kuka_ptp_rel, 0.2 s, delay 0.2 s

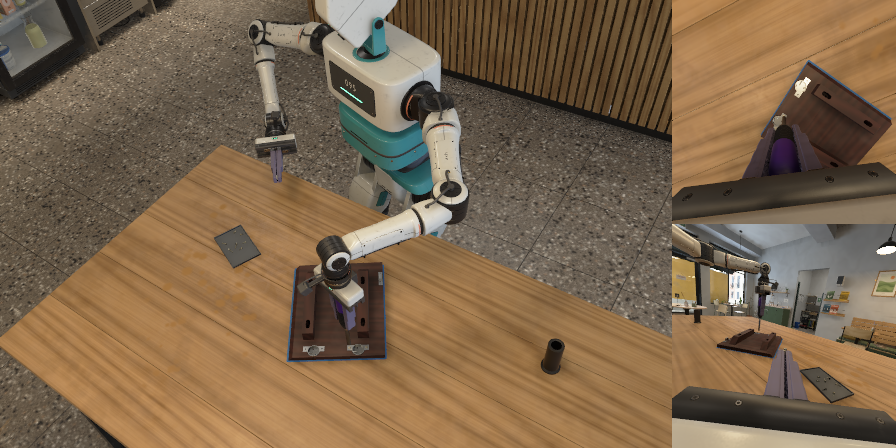R joints 47 76 -104 120 -128 -35 -5, 371 -127 135, 53 85 -6, 85 -53 0, 2. L joints 86 56 -84 70 -93 92 -164, 533 439 154, -1 0 -100, 5 -100 0, 31. Torso joints 353. Base. Camera 974 1223 1479, -34 -59 -74, -80 59 -10

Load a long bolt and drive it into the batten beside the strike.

R: GRIP(0.0)
L: PTP_REL {A1 0.68, A2 -0.29, A3 0.88, A4 7.35, A5 0.91, A6 1.71, A7 7.69}
L: GRIP(23.6)
